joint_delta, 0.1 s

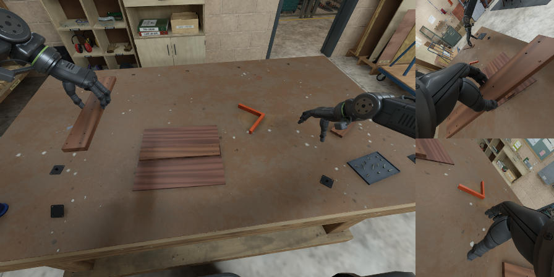R joints 88 76 -105 87 100 -36 -15, 542 -432 102, 0 1 -100, 94 35 0, 81, tips 13 -10 103, 18 89 104, 3 90 105, -11 90 102, -24 88 86. L joints 104 47 -102 68 134 -81 -74, 566 245 265, 0 0 -100, 3 100 0, 42, tips 14 -10 105, 20 -64 105, 5 -66 105, -9 -36 47, -18 -35 43. Torso joints 680. Base. Camera 131 -13 587, 65 -8 -76, -12 -99 0

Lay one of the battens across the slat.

R502500499503495499505500t500500500 L500501500499500499498486t501467491i499514497m500518493r500501500l501501500 B500477499
